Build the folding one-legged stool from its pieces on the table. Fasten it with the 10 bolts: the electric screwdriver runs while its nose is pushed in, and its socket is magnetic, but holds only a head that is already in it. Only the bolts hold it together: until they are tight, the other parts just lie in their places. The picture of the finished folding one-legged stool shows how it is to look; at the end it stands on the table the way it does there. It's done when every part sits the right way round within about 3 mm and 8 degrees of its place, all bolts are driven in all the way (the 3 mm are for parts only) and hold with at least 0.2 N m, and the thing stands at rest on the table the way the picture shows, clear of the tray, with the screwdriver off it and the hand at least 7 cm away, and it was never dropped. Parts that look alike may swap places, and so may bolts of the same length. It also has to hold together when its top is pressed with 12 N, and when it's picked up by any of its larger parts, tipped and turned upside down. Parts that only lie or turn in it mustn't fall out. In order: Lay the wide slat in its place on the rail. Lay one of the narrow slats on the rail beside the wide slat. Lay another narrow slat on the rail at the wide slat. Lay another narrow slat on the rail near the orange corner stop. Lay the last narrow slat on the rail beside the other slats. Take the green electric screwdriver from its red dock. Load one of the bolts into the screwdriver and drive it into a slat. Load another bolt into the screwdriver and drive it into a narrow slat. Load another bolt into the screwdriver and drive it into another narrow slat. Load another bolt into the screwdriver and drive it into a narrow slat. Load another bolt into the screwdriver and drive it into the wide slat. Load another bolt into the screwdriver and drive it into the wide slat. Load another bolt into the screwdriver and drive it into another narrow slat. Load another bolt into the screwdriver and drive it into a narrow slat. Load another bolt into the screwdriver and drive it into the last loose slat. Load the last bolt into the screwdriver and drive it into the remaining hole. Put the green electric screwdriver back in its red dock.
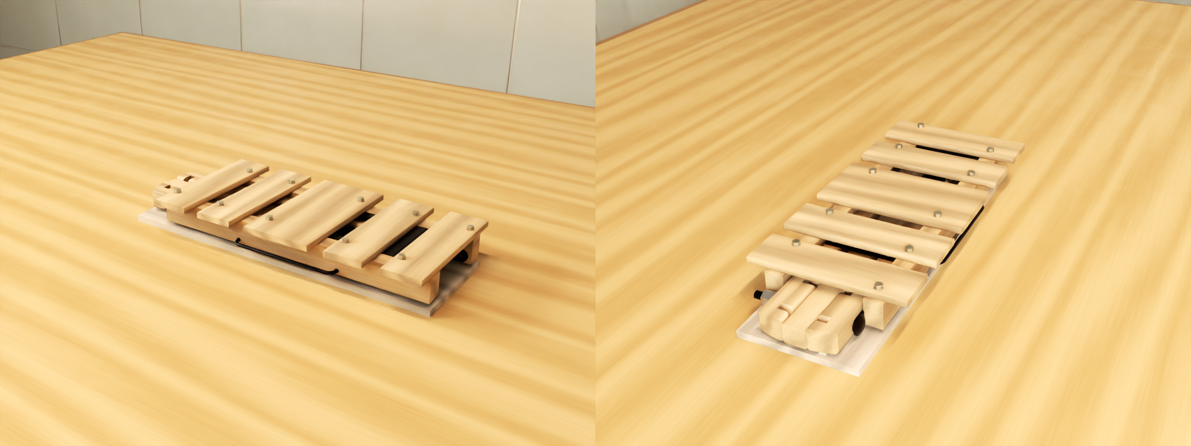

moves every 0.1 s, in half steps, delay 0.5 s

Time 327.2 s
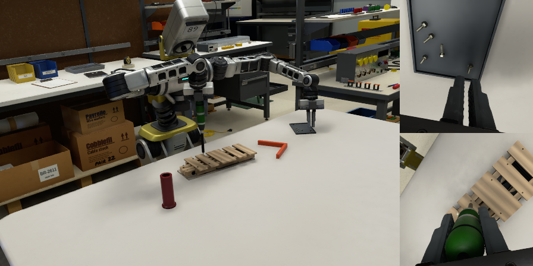C520 R496605598501597526600500495031e430563556 L625651670498597476600500494008e582582738

hold
hold
hold
hold
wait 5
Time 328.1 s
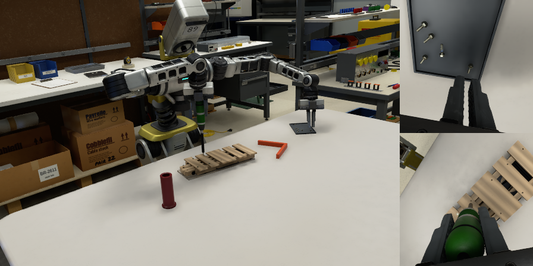C520 R496605598501597526600500495031e430563556 L625651670498597476600500494008e582582738

hold
hold
hold
hold
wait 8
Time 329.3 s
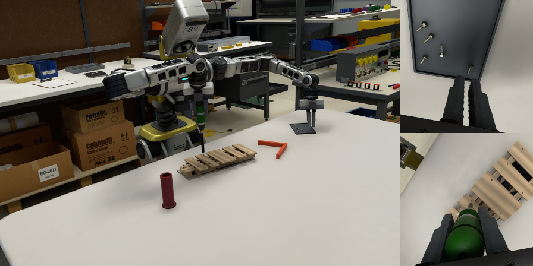C520 R496605598501597526600500495031e430563556 L625651670498597476600500494008e582582738

hold
hold
hold
hold
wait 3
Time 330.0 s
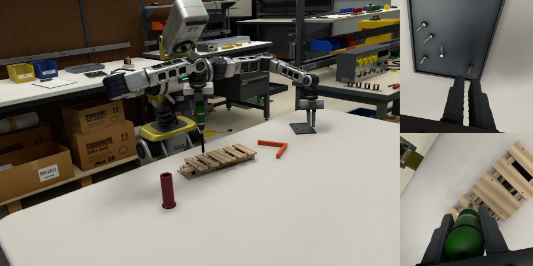C520 R496605598501597526600500495031e430563556 L625651670498597476600500494008e582582738

hold
hold
hold
hold
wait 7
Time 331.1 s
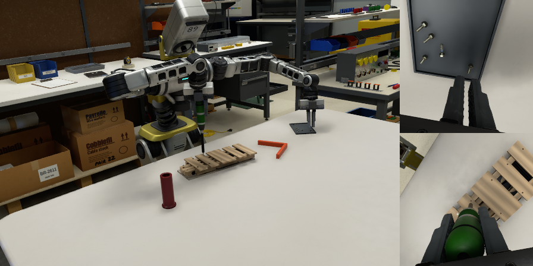C520 R496605598501597526600500495031e430563556 L625651670498597476600500494008e582582738

hold
hold
hold
hold
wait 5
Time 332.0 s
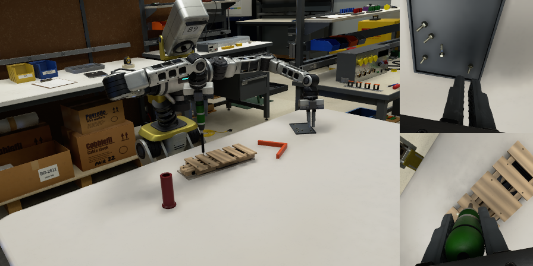C520 R496605598501597526600500495031e430563556 L625651670498597476600500494008e582582738

hold
hold
hold
hold
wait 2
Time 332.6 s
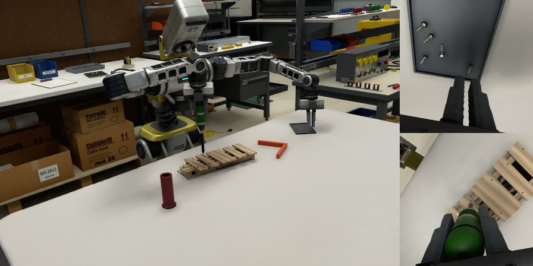C520 R496605598501597526600500495031e430563556 L625651670498597476600500494008e582582738

R500500502 L500506498500502500500
R501500506 L500516498500508500500
R501502508 L500522498500510500500
R503502508 L500522500
R503502506 L498518502
R501502504 L500512502
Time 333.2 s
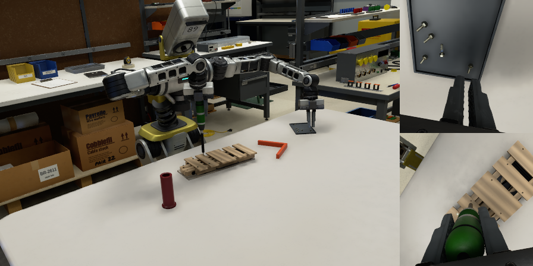C520 R496606598502597526600500495031e430563556 L625651670498597476600500493008e582582738

R500502502 L500508500
R500502500
R502502500 L500502500
R502500498
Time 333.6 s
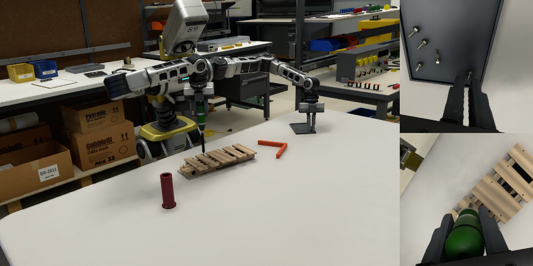C520 R497606600501597526600500495031e431563556 L625656670497597476599500489008e582584737

R504498497 L500502500500500500493
R502498502
R499498504
R494498501
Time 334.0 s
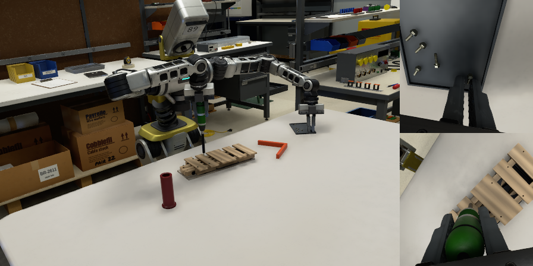C520 R497607600501597526600500495031e431563556 L625657670497597476599500489008e583584736

R495498497500500498500
R501500494
R504500497
R505500503
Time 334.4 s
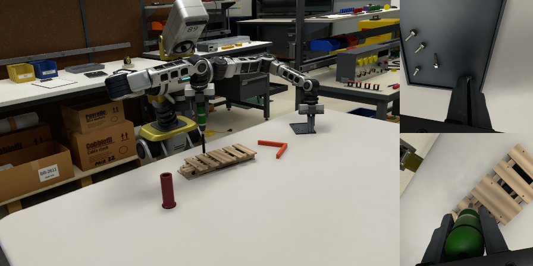C520 R497607600501597525600500495031e431563556 L625657670497597476599500489002e582584736

R501502506
R498502502
R498504498
hold
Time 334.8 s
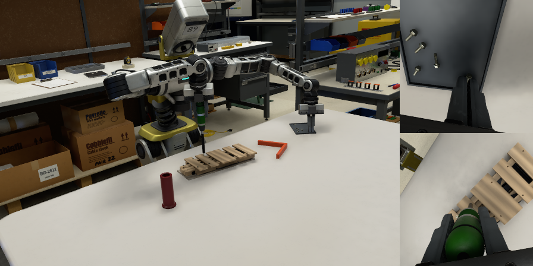C520 R497607599502597526600499495031e430563556 L625657670497597476599500489002e583584736

hold
hold
hold
hold
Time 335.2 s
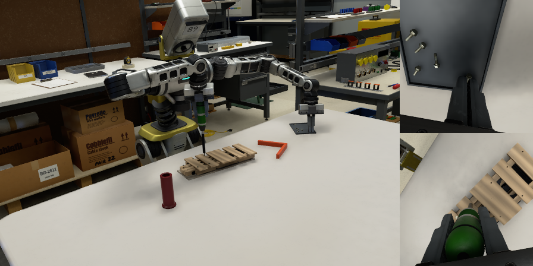C520 R497607600503597525600499495031e430563556 L625657670497597476599500489002e583584736

hold
hold
R498502500
R496500503
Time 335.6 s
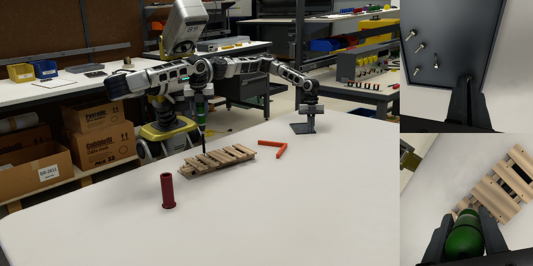C520 R497607600502597525600499495031e430563556 L625657670497597476599500489002e583584736

R494500503
R496500503
hold
R500496498
R501498496
R506498497500500502500
R508500499
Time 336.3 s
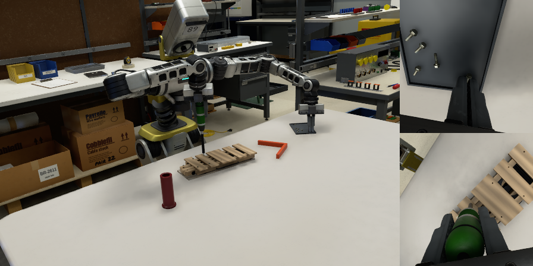C520 R496607600502597525600499495031e430563556 L625657670497597476599500489002e583584736

R502502502
R498504500
hold
hold
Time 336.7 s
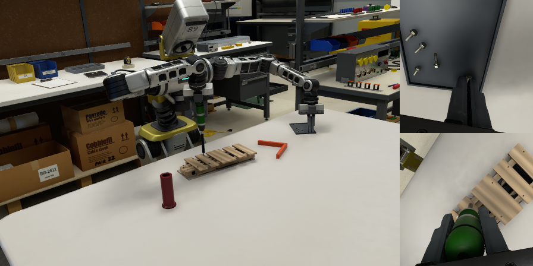C520 R497607600502597526600499495031e430563556 L625657670497597476599500489002e583584736

hold
hold
hold
hold
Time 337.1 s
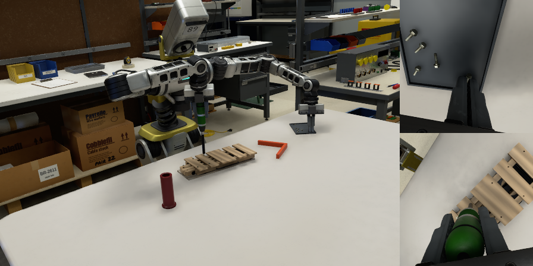C520 R497608600502597526600500495031e431564556 L625657670497597476599500489002e582584736

hold
R500498500
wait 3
R500504500e496494501 L498494500
R500508498 L496484503
R498512498 L495486507
R498512500 L494498511
R500514500 L495510509
R500514500 L499512504
R500512498 L500508500
L502504500500500500514
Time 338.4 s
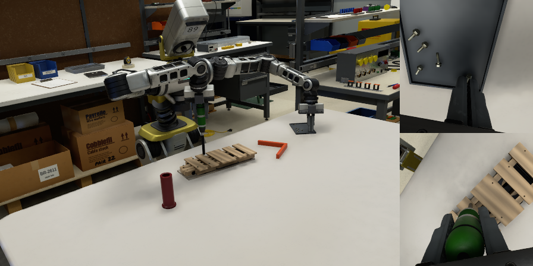C520 R497609600502597526600500495031e430564556 L625655670497597476599500489002e582583738

L502502500500500500509
hold
hold
L500500498502500500500
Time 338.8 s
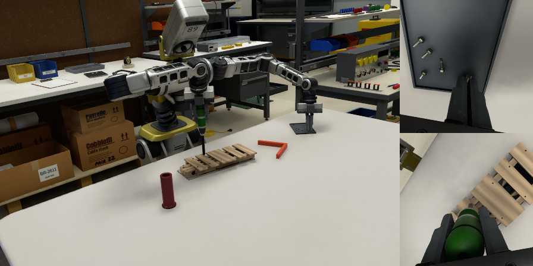C520 R497610600502597526600499495031e430564556 L624656672497597476599500489002e581583738

R500510500 L500500498512500498500
R500512500 L500498500524500498500e516504473
L502500500532500497500
L502502500532500497500
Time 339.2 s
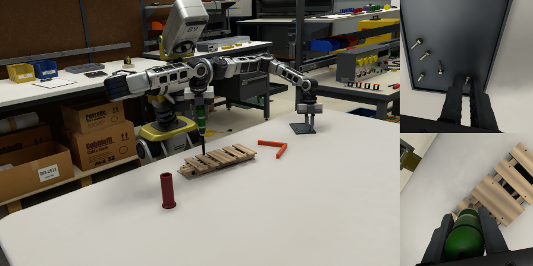C520 R497610600502597526600500495031e430564556 L624657672497597476599500489011e582583738

L502506500522500498500
L502506500
hold
hold
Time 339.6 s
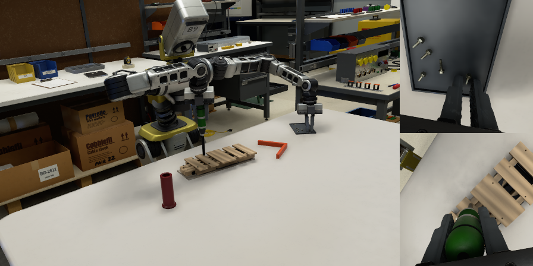C520 R497610600502597526600500495031e431564556 L624656672498599487599500489011e584584734

R500512498 L500502500500500500489
hold
hold
hold
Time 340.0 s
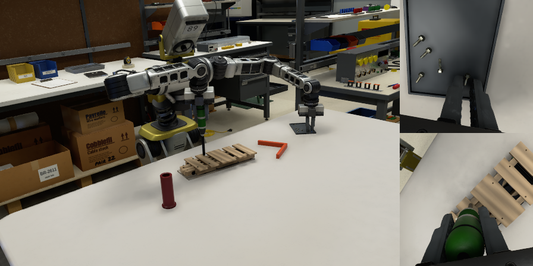C520 R497610600502597526600500495031e431564556 L624657672500600500599500489011e586586730

hold
hold
hold
hold
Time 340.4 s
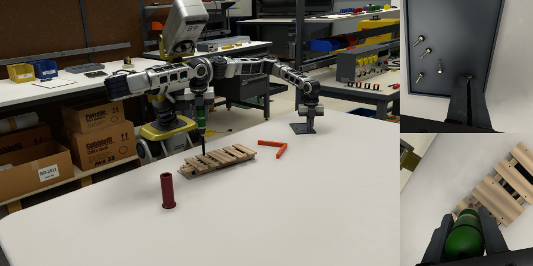C520 R497610600502597526600500495031e430564556 L624657672500600500599500489002e586585730

hold
hold
R500510500
hold
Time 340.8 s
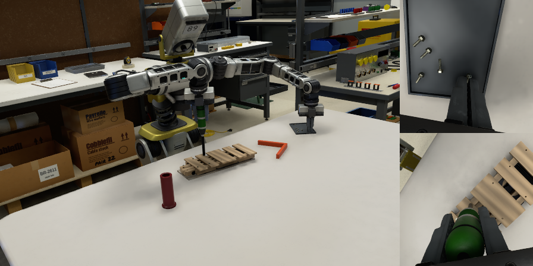C520 R497611600502597526600500495031e430564556 L624657672500600500599500489002e586585730

R498510498
R498510498
hold
R500510500
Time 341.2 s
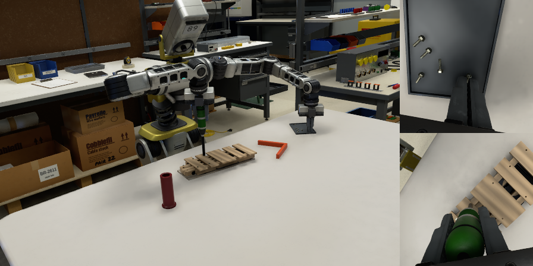C520 R497611600502597526600500495031e431564556 L624657672500600500599500489002e586585730

hold
hold
R500512498
hold
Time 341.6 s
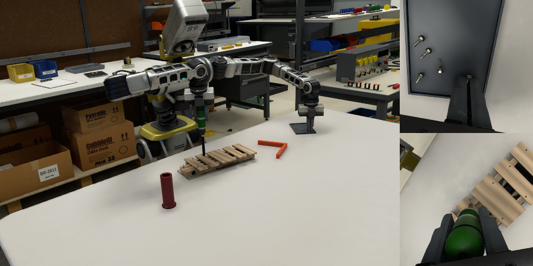C520 R497611600502597526600499495031e430564556 L624657672500600500599500489002e586585730

hold
hold
hold
hold
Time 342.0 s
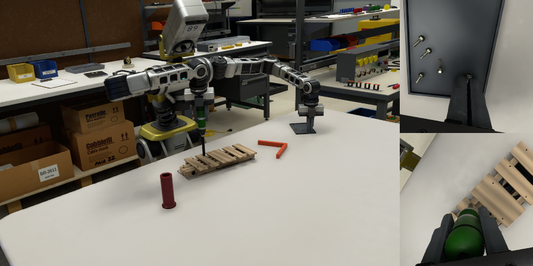C520 R497611600502597526600500495031e430564556 L624657672500600500599500489002e586585730

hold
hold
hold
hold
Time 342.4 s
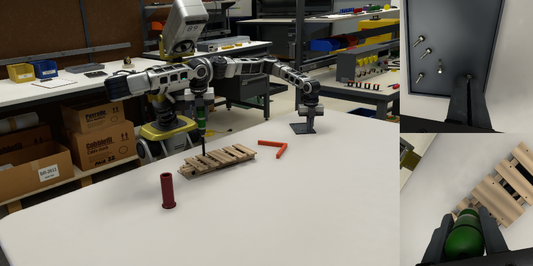C520 R497611600502597526600500495031e431564556 L624657672500600500599500489002e586585730

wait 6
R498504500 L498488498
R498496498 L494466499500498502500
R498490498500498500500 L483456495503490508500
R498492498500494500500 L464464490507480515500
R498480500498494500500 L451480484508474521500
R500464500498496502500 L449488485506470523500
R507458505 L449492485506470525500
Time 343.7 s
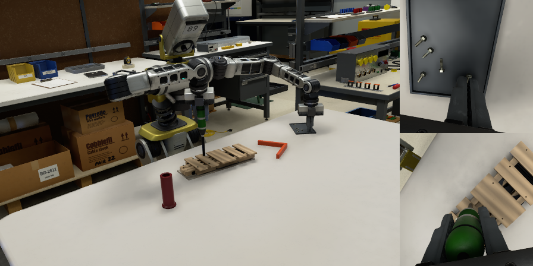C520 R497610600502597526600499495031e430564556 L623653672498600500600502490002e585585731

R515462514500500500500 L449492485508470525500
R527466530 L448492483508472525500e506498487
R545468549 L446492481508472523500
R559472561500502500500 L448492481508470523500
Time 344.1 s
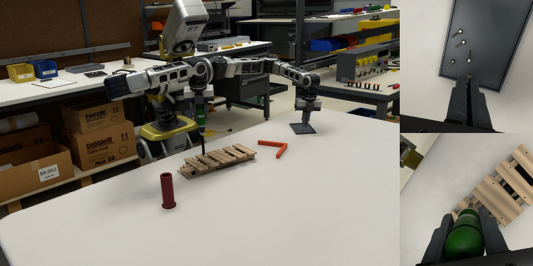C520 R497605600500597525600500498031e431562556 L613648669483599503598516510002e586585729

R566474564e582468527 L448492483508470525500
R566474564 L450492482508472525500
R566474566500502498500 L450492480508472523500
R566474566 L448492481512472524500
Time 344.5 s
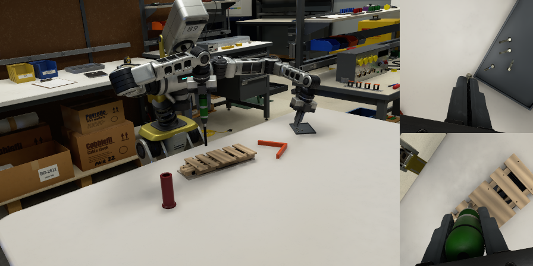C520 R504598607500597525600500498031e440557558 L602646665466594504589531532002e587585726

R564474566502502500500e573472546 L444494481514474524500
R566474566502502500500 L446492483516476524500
R566474566 L446490483516476524500
R564478564500502498500 L446490483519478525500
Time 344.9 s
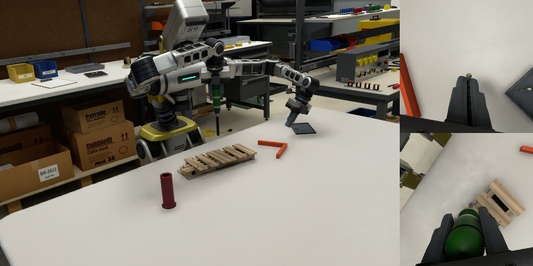C520 R518593621501597525600500497031e458551564 L591645661449586501574543552002e588586725

R557484559 L448488481521480525500
R542498543 L448488483522480525500
R524514522 L448490483522482525500
R510518508 L450490482524484524500
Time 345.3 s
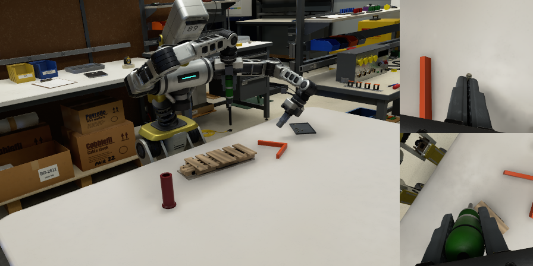C520 R531588634501597526600500496031e474546576 L581643657436577500557547568002e588588723

R502510502500502500500 L450488482524486524500
L451486484527486526500e504508479
R500498498500500500500 L449488485527488526500
L453488484526488524500
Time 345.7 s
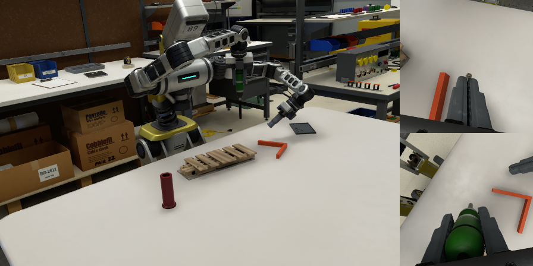C520 R540588643502597526600500495031e483545585 L568640653422562502536542583002e589590719

L453488484526488524500
L452488482526486524500
L452488480525488526500
L456488481524488524500
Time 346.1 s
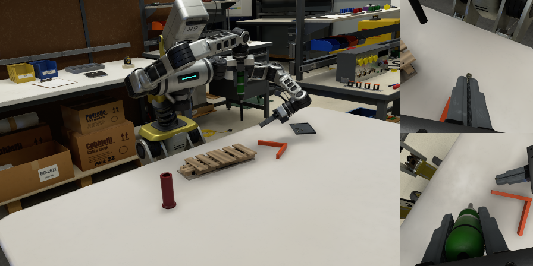C520 R540589643502597525600500494031e483546585 L559638650413549505522531592002e590592715

L458488483524488522500
L465492486520490519500
L474494490515494514500
L485496494507496507500
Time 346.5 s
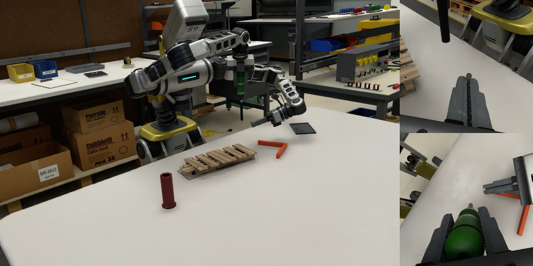C520 R540589643502597526600500495031e483546585 L548635646404528504508513599002e590596711

L493498497502498502500
L500500500
hold
hold
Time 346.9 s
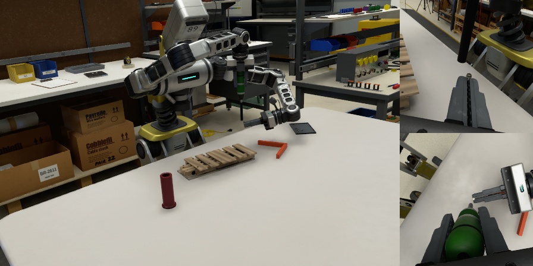C520 R540589643502597526600500495031e483546585 L541634643401517502502501600002e589599709

hold
hold
hold
hold
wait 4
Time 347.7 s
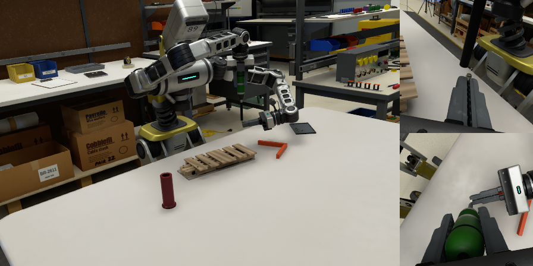C520 R540589643502597526600500495031e483546585 L541633643401516501501500600002e589599710

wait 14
L500500500500500502500
L498500500500500510500
R500500500 L496500501501500516500
L498502500501500516500
L498500502500500512500
L500500500499500508500
hold
L500500500500500500500
hold
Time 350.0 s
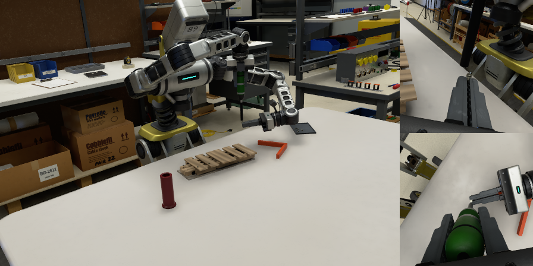C520 R540589643502597526600500495031e483546585 L540634643400507501501500600002e588601709

hold
hold
hold
hold
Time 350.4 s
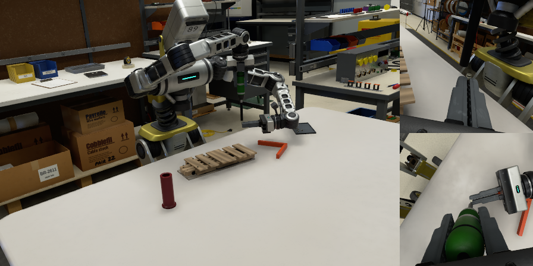C520 R540589643502597526600500495031e483546585 L540634643400504501501500600002e588602708

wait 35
R501500504
R501502508
R503504508
R503504508
R503504506
R501502504
R500502500
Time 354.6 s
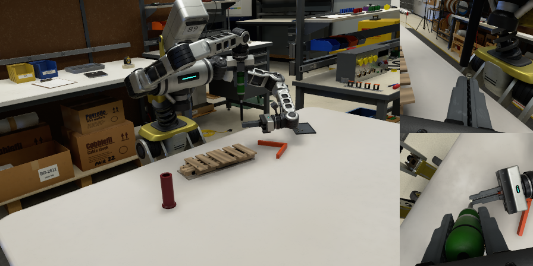C520 R540590644502597526600500495031e483546585 L540633643400504501501500600002e588602708

R500502500
R502502500
hold
R500500500
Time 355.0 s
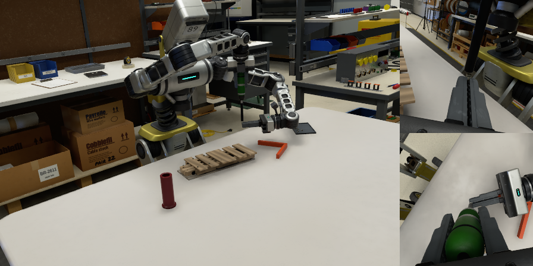C520 R541591645502597526600500495031e484547586 L540633643400504501501500600002e588602708

hold
R500500500 L500498500
hold
hold
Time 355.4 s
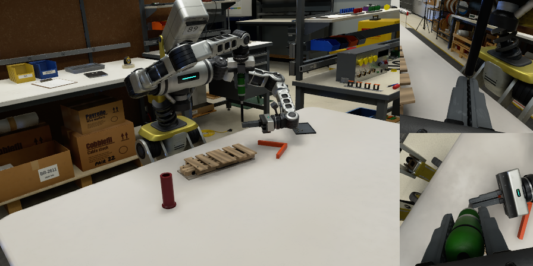C520 R541592645502597526600500495031e485547586 L540634643400504501501500600002e588602708

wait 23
R498502502
R498502502500512500500e494490499
R500502502500528500500
R502500500502536500500
R504498497500538500500
R506498499500540500500
R506498499500540500500
